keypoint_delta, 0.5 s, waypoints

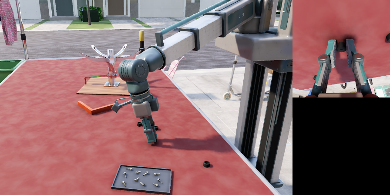R 19 430 758, 25 97 -3, 19 -2 98, 18. Base. Camera 456, 0 36 93, 100 0 0

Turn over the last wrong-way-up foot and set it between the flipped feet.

R558497532362490581373481567 B500500500
